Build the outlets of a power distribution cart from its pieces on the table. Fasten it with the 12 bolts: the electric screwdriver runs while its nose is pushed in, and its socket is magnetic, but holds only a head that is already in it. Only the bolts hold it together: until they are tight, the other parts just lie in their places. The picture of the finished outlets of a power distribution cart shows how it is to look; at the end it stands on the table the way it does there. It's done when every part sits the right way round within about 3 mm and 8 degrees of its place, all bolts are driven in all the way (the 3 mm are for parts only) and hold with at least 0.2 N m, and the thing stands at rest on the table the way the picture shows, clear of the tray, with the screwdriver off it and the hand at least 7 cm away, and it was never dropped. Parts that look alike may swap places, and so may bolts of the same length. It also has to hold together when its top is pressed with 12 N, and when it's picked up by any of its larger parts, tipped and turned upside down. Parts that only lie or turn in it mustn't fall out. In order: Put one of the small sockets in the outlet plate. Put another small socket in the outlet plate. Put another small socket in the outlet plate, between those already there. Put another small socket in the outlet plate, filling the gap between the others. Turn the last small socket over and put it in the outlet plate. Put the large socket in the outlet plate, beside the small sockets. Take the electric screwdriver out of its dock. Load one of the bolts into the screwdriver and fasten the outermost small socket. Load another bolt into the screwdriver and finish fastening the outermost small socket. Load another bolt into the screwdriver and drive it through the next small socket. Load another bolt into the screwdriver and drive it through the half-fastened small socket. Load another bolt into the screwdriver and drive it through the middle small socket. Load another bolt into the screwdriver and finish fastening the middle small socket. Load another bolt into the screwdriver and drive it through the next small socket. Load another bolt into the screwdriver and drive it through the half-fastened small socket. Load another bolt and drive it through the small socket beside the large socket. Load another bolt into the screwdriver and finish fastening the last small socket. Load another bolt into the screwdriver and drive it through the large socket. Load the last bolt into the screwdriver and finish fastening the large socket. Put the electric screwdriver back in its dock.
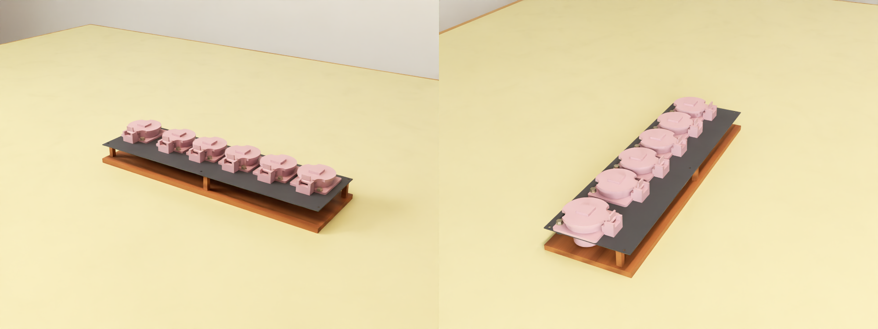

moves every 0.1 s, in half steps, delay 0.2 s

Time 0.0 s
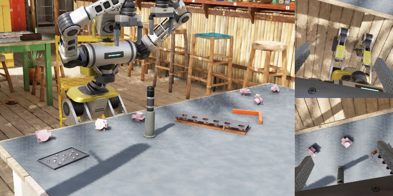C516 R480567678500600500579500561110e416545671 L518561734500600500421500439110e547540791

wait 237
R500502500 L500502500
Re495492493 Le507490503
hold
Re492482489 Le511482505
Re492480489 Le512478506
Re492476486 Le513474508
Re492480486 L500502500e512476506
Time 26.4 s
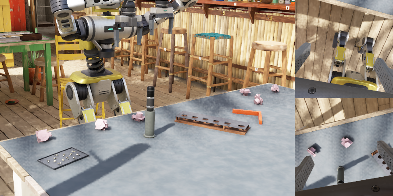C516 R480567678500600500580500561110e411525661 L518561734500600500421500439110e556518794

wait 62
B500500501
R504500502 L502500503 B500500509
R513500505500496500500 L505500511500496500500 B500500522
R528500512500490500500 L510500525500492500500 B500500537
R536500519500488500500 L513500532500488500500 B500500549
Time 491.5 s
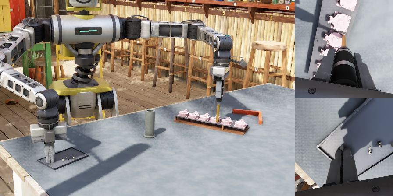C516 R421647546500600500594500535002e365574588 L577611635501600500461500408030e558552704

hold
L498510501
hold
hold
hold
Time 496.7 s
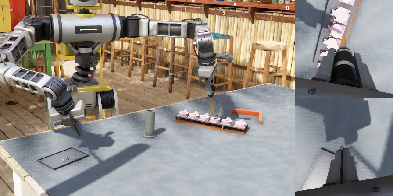C516 R445630572531586541595471489002e367575589 L564602625520595525464531412030e556549683

R546478551533518491500 L398466481491500509500e494482482
R544484552535516495500 L398470484491500509500
R542478549534514496500 L397464483492500506500
R539482548534514496500 L397466483492500506500
R538482547535514495500 L398468484491500509500
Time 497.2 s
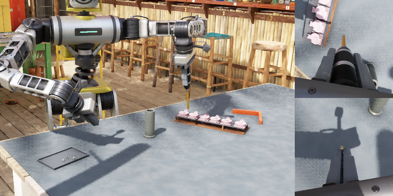C516 R457625586545567559589472465002e370582590 L538594621513598516462520410030e555546681

R541480547535512495500 L399468486491500509500
R543478550537512496500 L401468485490500507500
R543478550536510499500 L400466483490500507500
R542480549536508499500 L398466484493500507500e472474446
R541482547535508497500 L398468484493500507500
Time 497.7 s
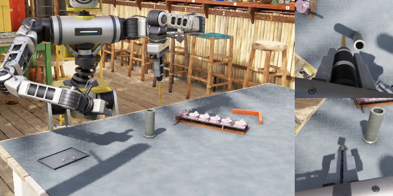C516 R468619599555543571583483447002e374589593 L511585617507599508461510408030e551542670

R537482545532508497500 L401470482490500507500
R533488540526506499500 L415480484492500506500
R530492535517502500500 L436490489496500505500
R520496525510500500500 L461498493498500504500
R512500516 L483502497
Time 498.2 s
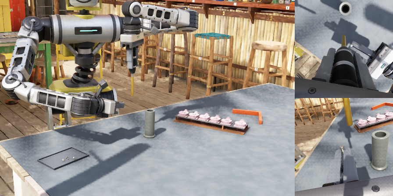C516 R478615611560521577579499439002e380595598 L485578614502600501461502408030e542537656

L494502499498500501500
hold
R500500500
hold
hold
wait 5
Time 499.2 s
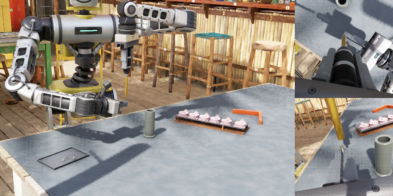C516 R481615614560519578579500439002e382597599 L482579613500600500461500408030e540537653

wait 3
L498502501
L498506501
L497510502
L496510501
L498510501
L500510500
L500508500500504500500
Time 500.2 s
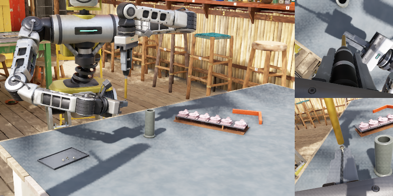C516 R481615614560519578579500439002e382597599 L481581613500600500461500408030e540538653

L500504500500520500500
L500502500500550500500
L500500500500576500500e500504500
L500500500499590498500
L500500500499596498500
